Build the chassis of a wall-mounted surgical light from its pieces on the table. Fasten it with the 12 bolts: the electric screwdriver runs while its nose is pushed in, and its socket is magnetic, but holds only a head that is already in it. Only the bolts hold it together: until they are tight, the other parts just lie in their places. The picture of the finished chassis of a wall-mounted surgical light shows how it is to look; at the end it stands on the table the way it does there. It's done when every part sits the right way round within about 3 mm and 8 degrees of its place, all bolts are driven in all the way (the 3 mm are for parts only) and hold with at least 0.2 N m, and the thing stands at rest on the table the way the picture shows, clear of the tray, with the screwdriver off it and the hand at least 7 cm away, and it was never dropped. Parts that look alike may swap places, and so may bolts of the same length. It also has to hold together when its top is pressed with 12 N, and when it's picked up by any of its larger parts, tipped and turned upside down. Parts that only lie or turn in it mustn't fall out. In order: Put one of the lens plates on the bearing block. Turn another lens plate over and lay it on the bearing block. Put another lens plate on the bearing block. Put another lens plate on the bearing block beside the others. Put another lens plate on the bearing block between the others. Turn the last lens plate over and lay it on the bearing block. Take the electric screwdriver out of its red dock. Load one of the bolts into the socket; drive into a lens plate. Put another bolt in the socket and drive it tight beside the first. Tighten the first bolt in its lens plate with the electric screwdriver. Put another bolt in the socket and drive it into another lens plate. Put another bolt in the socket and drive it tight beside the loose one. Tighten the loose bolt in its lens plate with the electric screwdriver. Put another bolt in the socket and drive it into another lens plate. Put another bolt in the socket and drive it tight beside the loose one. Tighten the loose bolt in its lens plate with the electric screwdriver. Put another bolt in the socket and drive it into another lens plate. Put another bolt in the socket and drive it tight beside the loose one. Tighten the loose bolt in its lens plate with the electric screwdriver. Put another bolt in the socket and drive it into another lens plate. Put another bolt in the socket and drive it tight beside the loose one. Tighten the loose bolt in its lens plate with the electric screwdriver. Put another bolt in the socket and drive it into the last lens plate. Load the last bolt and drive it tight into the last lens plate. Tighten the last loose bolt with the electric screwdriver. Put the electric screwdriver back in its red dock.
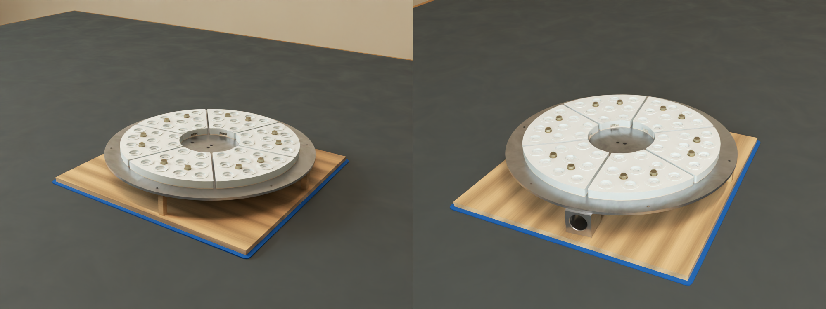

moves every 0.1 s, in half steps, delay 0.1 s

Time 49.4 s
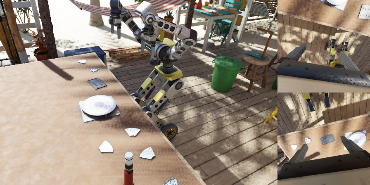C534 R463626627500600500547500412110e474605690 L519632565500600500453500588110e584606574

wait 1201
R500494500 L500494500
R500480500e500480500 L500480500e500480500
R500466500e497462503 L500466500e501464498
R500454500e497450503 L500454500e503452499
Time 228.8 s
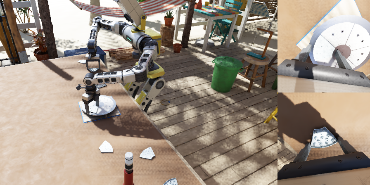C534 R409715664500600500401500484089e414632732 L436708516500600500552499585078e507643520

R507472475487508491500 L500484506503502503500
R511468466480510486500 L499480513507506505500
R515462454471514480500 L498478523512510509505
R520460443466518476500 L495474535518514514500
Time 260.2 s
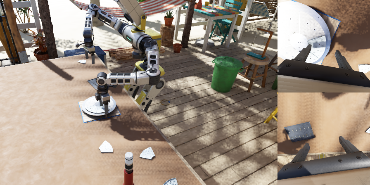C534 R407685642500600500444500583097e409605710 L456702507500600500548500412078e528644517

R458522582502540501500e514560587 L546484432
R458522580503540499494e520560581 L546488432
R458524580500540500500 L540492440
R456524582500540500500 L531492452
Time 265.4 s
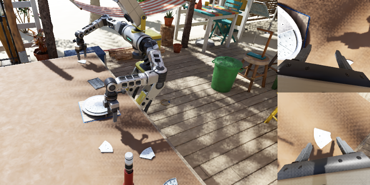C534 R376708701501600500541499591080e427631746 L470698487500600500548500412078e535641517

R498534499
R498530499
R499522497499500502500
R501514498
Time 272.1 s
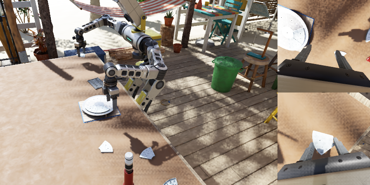C534 R376695701500600500541500591062e430631748 L470671487499600500548500412078e533635517

R500410500 L500428500e481474499
R498408499e497488497 L500442500
R498408499 L500458500e487482499
R500410500e490492492 L500470500
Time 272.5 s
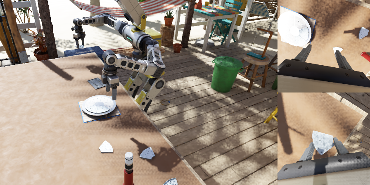C534 R376675701500600500541500591062e430627748 L470658487500600500548500412078e529632516

R501410498 L500480500e496482500
R502422501e487488489 L500496500
R498430499 Le502490501
R500448500 L500502500
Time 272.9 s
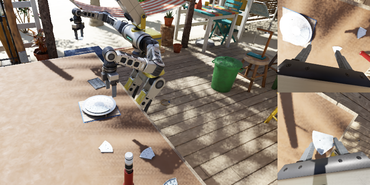C534 R376657701500600500541500591062e427624746 L470656487500600500548500412078e529630516

R499456497
R500472500
R500484500
R500494500
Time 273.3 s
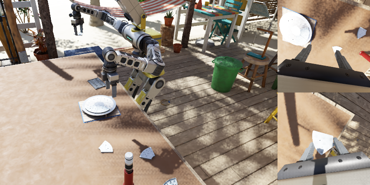C534 R376650700500600500541500591062e426622745 L470655487500600500548500412078e529629516

hold
hold
hold
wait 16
R499500497 L503500499500498500500 B496500505
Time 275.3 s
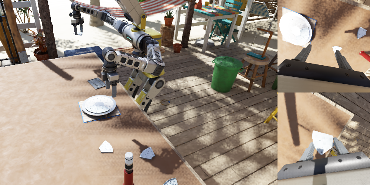C534 R376650700500600500541500591062e426622745 L470655487500600500548500412078e529629516

R494500487500498500500 L515500495500496500500 B488500516
R491498469500494500500 L538498491500494500500 B477499529
R489496455500490500500 L556498487500490500500 B467499542
R490498449500490500500 L562500490500490500500 B459498552
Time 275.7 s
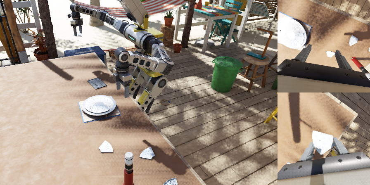C534 R378650687501600500529500596062e423619738 L497655487500600500560499420078e553630524

R492498450499490502500 L561500491500490500500 B453498561
R496500455499490502500 L553498497500492500500 B447497567
R499500463500492500500 L543498499500494500500 B444496572
R500500472500496500500 L532500501500494500500 B443496574
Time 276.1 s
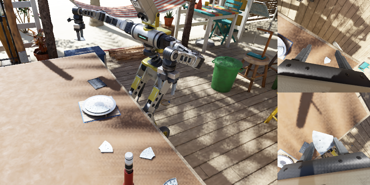C534 R392649662500600501502499600062e422617723 L561655501500600500578500438078e604630551

R500500483 L518500503 B444496573
R500500496 L506500502 B446496570
R497500507 L491498501 B450497565
R494502517500502500500 L478498496500504500500 B456498557
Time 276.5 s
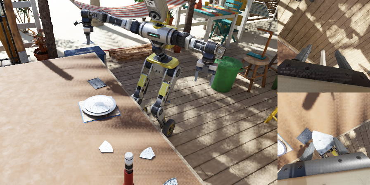C534 R411649648500600501480499598062e427616714 L612655529500600500591500458078e643630588

R492502527500504500500 L468500490500506500500 B464498547
R486502537500508500500 L457500483500506500500 B472499536
R481502544500510500500 L448500480500508500500 B482499524
R481500549500510500500 L445502477501510498500 B492500511
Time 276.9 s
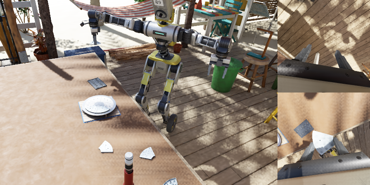C534 R420649650500600500474500597062e431619717 L628655545500600499593500464078e655630605

R484500547501510498500 L445502477501510498500 B502500506
R490502531501506498500 L463500484500508500500 B512500513
R501502498500500500500 L499500497500500500500 B521501525
R507500471502494501500 L529502509500494500500 B529501536
